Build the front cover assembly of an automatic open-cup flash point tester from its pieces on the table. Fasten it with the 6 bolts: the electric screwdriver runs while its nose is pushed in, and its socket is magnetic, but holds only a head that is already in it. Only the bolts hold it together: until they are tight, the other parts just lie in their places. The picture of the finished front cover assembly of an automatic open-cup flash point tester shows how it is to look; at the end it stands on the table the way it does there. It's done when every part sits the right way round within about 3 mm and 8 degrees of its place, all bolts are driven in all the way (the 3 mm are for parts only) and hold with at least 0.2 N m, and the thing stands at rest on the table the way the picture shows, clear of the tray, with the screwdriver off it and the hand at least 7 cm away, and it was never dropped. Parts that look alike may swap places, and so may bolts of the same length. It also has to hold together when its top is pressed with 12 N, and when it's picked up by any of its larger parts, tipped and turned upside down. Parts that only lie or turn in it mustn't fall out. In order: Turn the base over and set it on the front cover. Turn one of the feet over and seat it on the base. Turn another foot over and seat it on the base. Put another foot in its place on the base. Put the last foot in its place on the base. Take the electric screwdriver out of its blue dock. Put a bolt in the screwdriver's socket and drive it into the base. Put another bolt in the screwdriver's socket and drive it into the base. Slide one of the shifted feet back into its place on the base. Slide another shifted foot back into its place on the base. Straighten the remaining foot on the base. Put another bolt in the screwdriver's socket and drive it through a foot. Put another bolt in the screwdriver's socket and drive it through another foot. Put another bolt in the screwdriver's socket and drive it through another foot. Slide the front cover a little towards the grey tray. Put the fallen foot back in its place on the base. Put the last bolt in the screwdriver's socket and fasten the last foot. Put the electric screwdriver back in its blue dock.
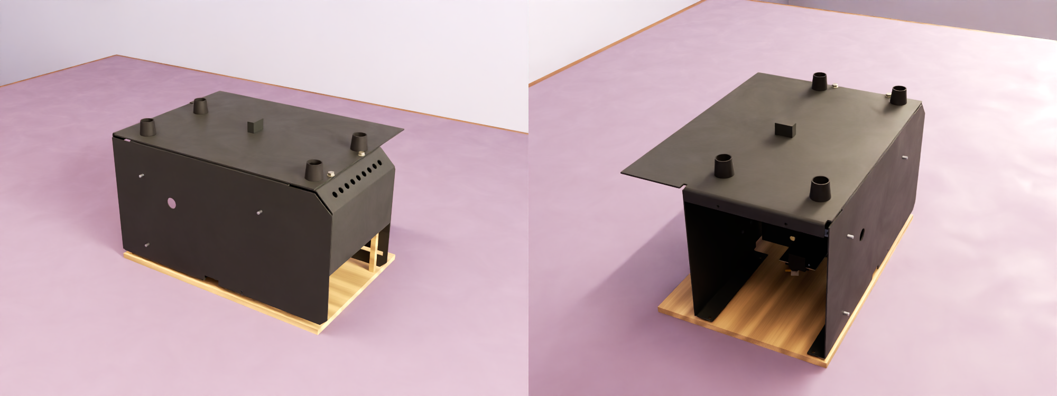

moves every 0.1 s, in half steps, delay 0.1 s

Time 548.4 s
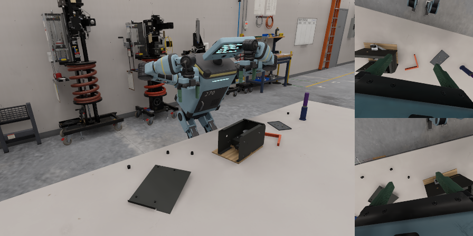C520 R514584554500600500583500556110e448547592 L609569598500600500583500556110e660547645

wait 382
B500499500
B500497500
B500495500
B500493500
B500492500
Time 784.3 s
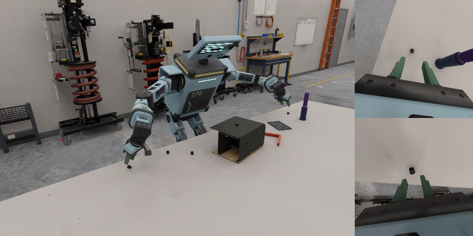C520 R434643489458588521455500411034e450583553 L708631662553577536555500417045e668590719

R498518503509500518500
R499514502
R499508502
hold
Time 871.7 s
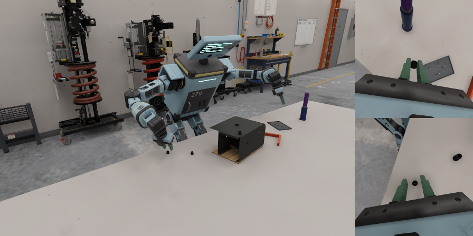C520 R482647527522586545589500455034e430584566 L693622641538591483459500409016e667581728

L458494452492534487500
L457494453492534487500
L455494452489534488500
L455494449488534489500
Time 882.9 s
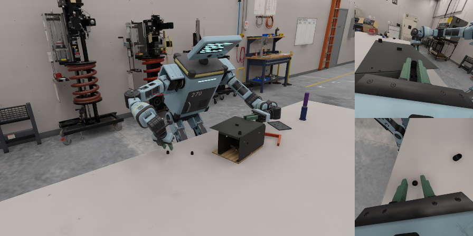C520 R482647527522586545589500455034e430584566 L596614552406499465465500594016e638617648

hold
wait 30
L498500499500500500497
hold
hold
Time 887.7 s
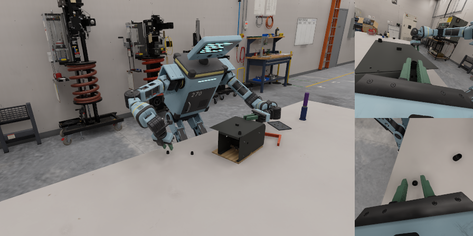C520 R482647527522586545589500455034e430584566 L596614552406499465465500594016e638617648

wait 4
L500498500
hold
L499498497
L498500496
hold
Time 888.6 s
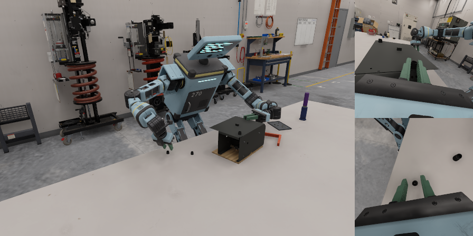C520 R482647527522586545589500455034e430584566 L596614552406499465465500594016e638616648

L500502500
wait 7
L500502500500500500512
hold
hold
hold
hold
hold
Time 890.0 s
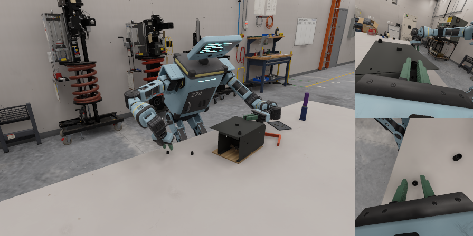C520 R482647527522586545589500455034e430584566 L596614552406499465465500594016e637616648

hold
hold
L501500498
hold
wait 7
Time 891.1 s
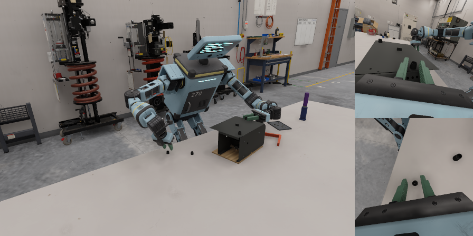C520 R482647527522586545589500455034e430584566 L596614552406499465465500594028e637616647

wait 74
R500504500
R498508499
R498510499
R498510499
R498508499
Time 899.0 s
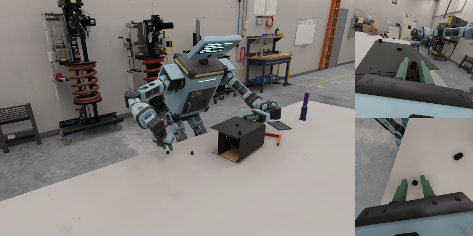C520 R482648527522586545589500455034e430584566 L596614552406499465465500594028e637616647

R498508499
R497508501
R497510501
R498510499
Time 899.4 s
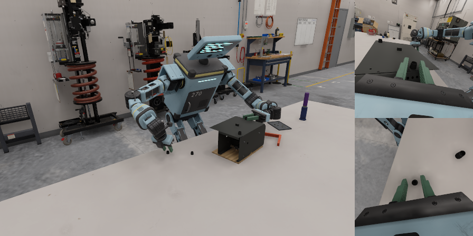C520 R482650527522586545589500455034e431585566 L596614552406499465465500594028e637616647

R499510497
R499506497
R500504500
R502504501
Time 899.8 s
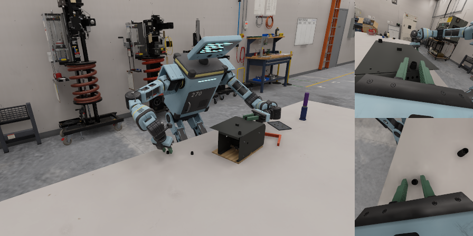C520 R481652526522586545589500455034e431585566 L596614552406499465465500594028e637616647

R500506500
hold
R500504500
R502504501
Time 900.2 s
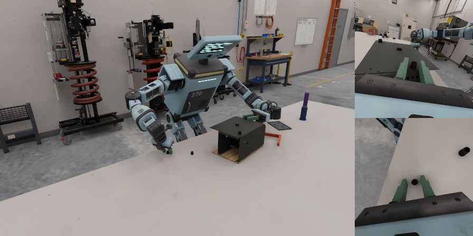C520 R481653526522586545589500455034e431586566 L596614552406499465465500594028e637616647

R500500500
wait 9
R502498501
R502496501500500500497
hold
R498498499500500500497
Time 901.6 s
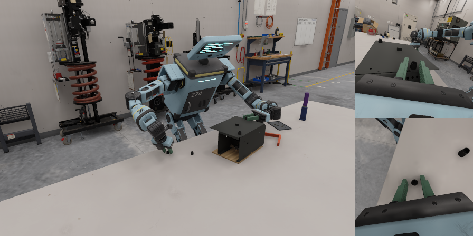C520 R482653527522586545589500455031e431586566 L596614552406499465465500594028e637616647

hold
R500500500500500500497
hold
R500500500500500500497
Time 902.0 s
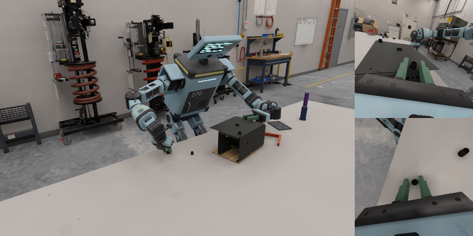C520 R481652526522586545589500455025e431586566 L596614552406499465465500594028e637616647

hold
R500500500500500500497
hold
R500500500500500500497
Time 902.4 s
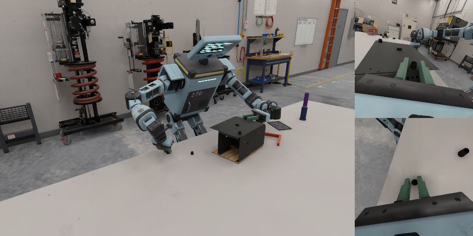C520 R481652526522586545589500455019e431586566 L596614552406499465465500594028e637616647

hold
R500502500500500500497
hold
R500502500500500500497
R500502500500500500497
hold
R500502500500500500497
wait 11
R500500500
R501492498 L502492501
R501480498500502500500 L505482503
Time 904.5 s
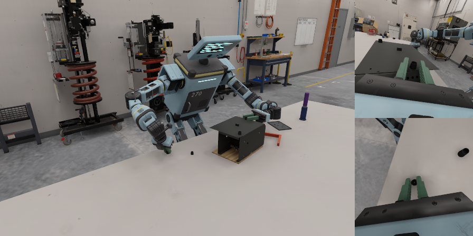C520 R481652527522586545589500455015e431586566 L596614552406499465465500594028e637616647

R507458497500506500500 L519466511
R509436497500510500500 L532456520
R516416499500514500500 L550452533
R523404499500518500500 L565456543
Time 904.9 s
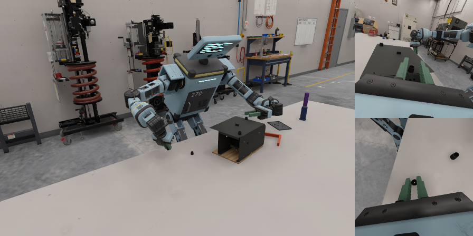C520 R483644526524587544587500451015e430583566 L600607554406499465465500594028e641615650

R528402498500520500500 L573460548
R534406497500522500500 L575464550
R548416494502522501500 L577468551
R561426493501520498500 L577470554
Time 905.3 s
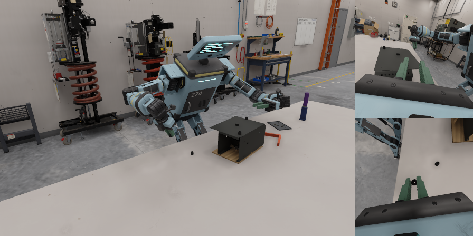C520 R489623525530587539579500439015e428578567 L615598564406499465465500594028e650611658

R575442494501518498500 L578472552
R582454494500520500500 L577470551
R591468492500520500500e544504468 L573472546
R598480492500520500500 L566474541
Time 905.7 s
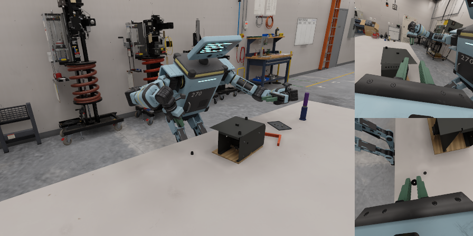C520 R504610524536587535569500428015e435579562 L632592575406499465465500594028e657607666

R602490490500520500500 L552478534
R600496489501522498500 L538484526
R598498488499522497500 L526490518
R597500490498520499500 L515494510
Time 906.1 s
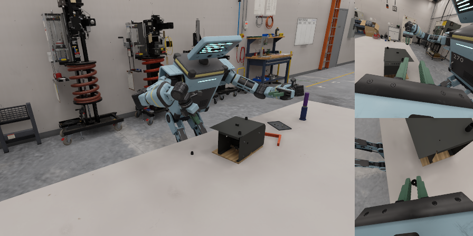C520 R525607522541587529557501418015e447581554 L644587583406499465465500594028e661604670

R597502490500520500500 L505498503
R598506488500520500500 L502500501
R590508489498520499500
R579512494498518499500
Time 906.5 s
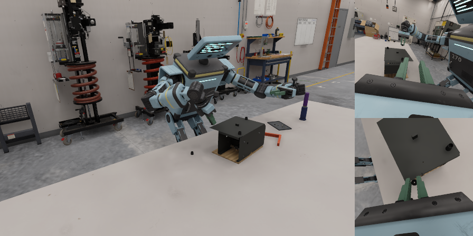C520 R547607519545587523544501410015e462583549 L646586584406499465465500594028e661603670

R560518498500512500500
R540522498500508500500
R520520499
R506514499498502499500
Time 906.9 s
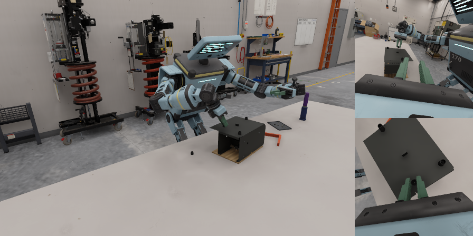C520 R561611518547587518535501406015e472585547 L646587584406499465465500594028e661603670

R498508499
hold
R500500500
hold
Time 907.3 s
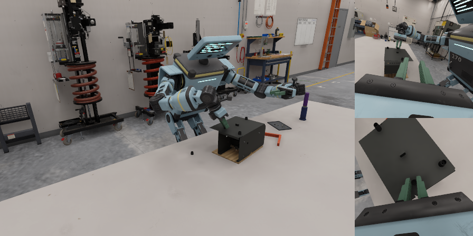C520 R561613518547587517534500406015e472586547 L646587584406499465465500594028e661603670

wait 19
R501504498
R499506497
R500506500
hold
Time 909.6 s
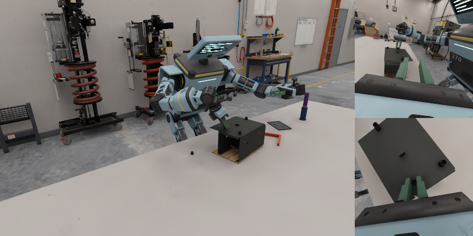C520 R561614518547587517534500406015e472586547 L646587584406499465465500594028e661603670

R500504500
R500504500
R500504500
R500504500
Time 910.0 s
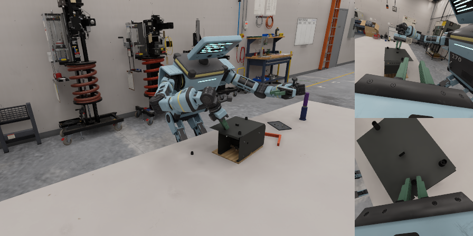C520 R561614518547587517534500406015e472586547 L646587584406499465465500594028e661603670

hold
R499504502
R497506501
R500500500
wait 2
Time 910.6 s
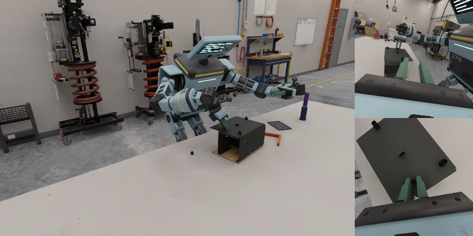C520 R561615518547586517534500406015e471587547 L646587584406499465465500594028e661603670

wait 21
R500500500500500500513
hold
hold
hold
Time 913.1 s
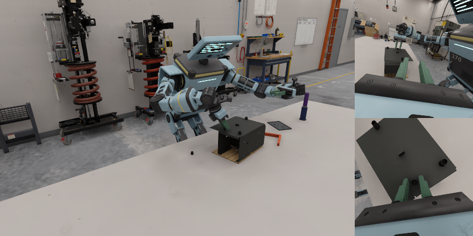C520 R561615518547587517534500406028e472587547 L646587584406499465465500594028e661603670

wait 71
R499498502
R496490502
R489480502500498500504
R472472502500496500500
R453468504500496500500
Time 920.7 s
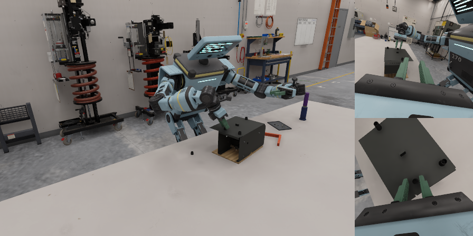C520 R560613519547587517534500406032e471586547 L646587584406499465465500594028e661603670

R429476504500494500500
R413488506500490500500
R405502507502490501500
R406512510502490501505
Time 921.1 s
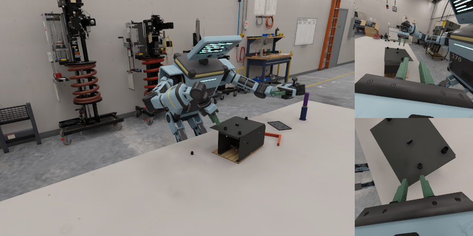C520 R546608520546587519539500408032e460584550 L646587584406499465465500594028e661603670

R409530508500490500500
R421546506500490500497
R436562504502490501500
R452576503502490501500
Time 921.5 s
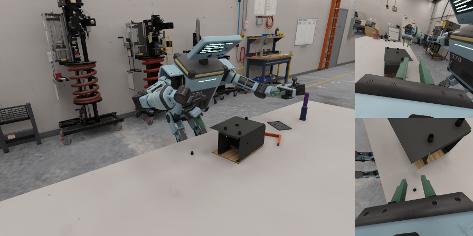C520 R529612521545587522545500410037e444584556 L646587584406499465465500594028e661603670

R467586502500490500500
R478590500500492500500
R486586500500492500500
R492576502500492500500
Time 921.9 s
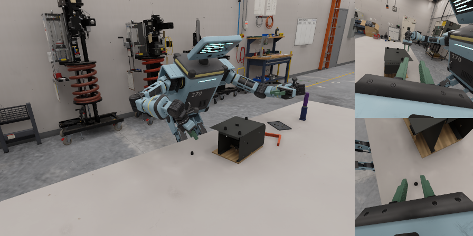C520 R519631522543587526552500414034e439587560 L646587584406499465465500594028e661603670

R494560501
R496544499
R497526501e501500498
R499514502
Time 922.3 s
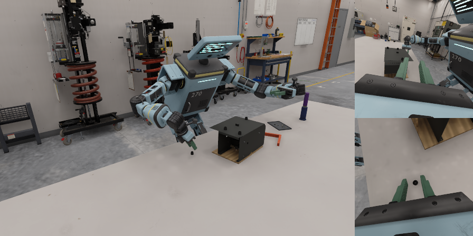C520 R517645522542586528555500416034e440591561 L646587584406499465465500594028e661603670

hold
R500502500
hold
hold
hold
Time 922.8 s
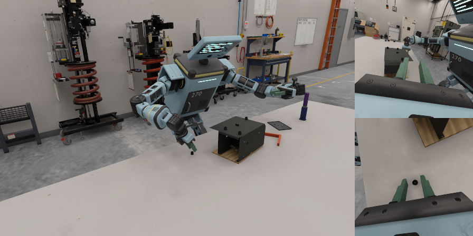C520 R517647522542587528555500416034e440591561 L646587584406499465465500594028e661603670

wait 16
R500504500500498500500
R499508502
R499510502
R498508499
R498508499
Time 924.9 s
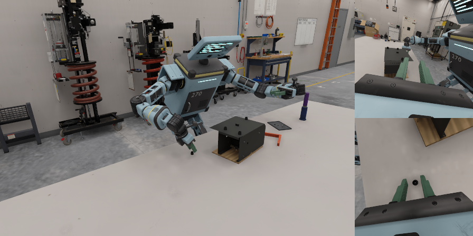C520 R517648522542587528555500417034e440592561 L646587584406499465465500594028e661603670

R498510499
R498510499
R498510499
R500510500
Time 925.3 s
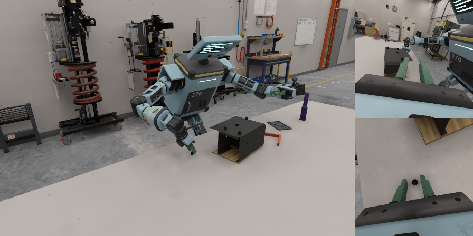C520 R517650522542587528555500417034e440592561 L646587584406499465465500594028e661603670

R500510500
R500508500
R499506502
R499504502
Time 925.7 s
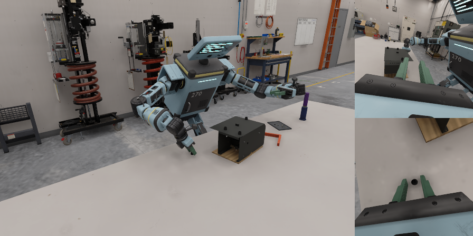C520 R516652522542587528555500417034e440593561 L646587584406499465465500594028e661603670

R500504500
R500504500
R500506500
hold
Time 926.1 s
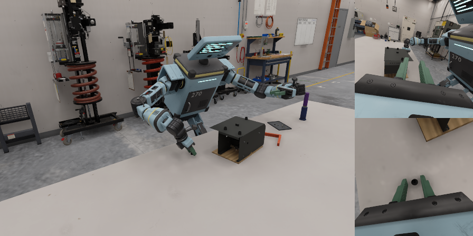C520 R516653522542587528555500417034e440593561 L646587584406499465465500594028e661603670

R500500500
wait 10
R500496500
R500496500500500500497
R500496500
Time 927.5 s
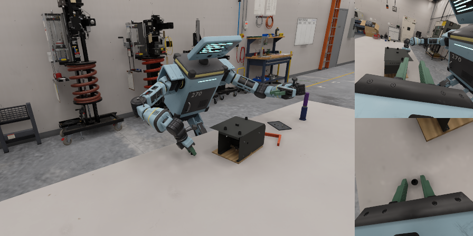C520 R516653522542587528555500417034e440593561 L646587584406499465465500594028e661603670

R500498500500500500497
hold
R500500500500500500497
hold
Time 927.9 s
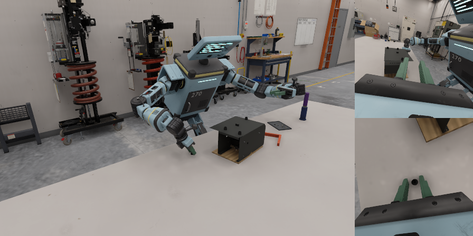C520 R516652522542587528555500417028e440593561 L646587584406499465465500594028e661603670

R500502500500500500497
hold
R500500500500500500497
hold
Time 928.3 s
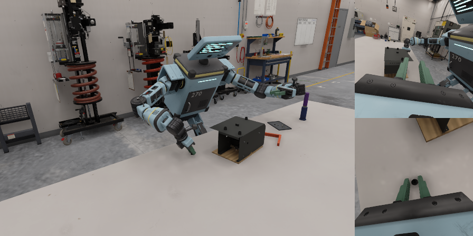C520 R516653522542587528555500417022e440593561 L646587584406499465465500594028e661603670

R500500500500500500497
hold
R500500500500500500497
hold
R500500500500500500497
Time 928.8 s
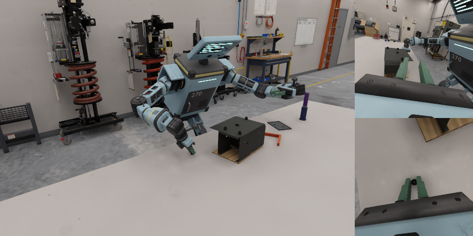C520 R516652522542587528555500417015e440593561 L646587584406499465465500594028e661603670

hold
R500500500500500500497
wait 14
R500494500
R502484501500502500500
R503464502500508500500
R507442500500514500500
R513422499500518500500
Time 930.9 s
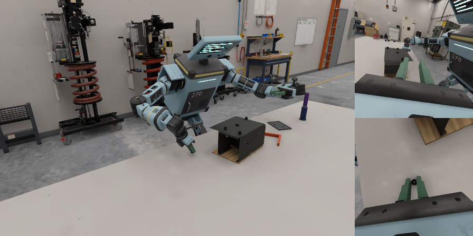C520 R517649522542587527553500415015e439592561 L646587584406499465465500594028e661603670

R520408499500524500500
R524404500500528500500
R526402501500528500500
R530404502500528500500
